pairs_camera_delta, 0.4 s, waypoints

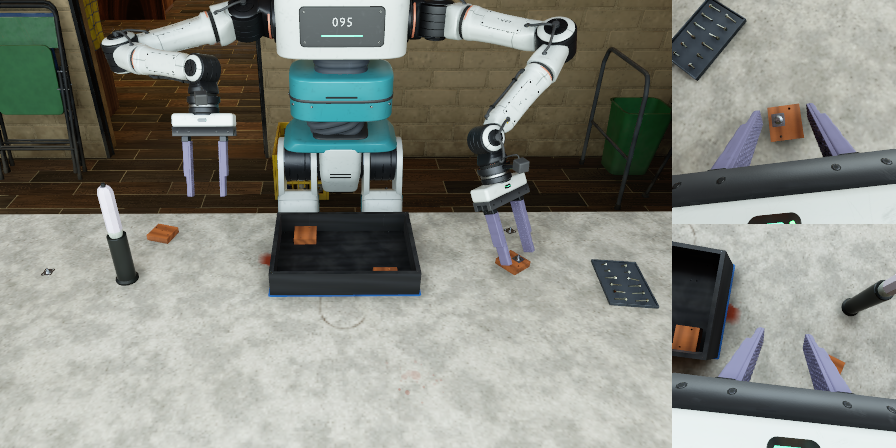R -282 -73 1246, 0 99 16, -100 1 -1, 59. L 396 63 1246, 30 94 15, -80 34 -50, 67. Base. Camera 781, 0 -83 -56

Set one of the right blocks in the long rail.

L: position x=+1 y=+13 z=+8 rotation rx=-0.1 ry=+0.0 rz=+0.0 | base forward=+0 left=+0 turn_left=+0.0
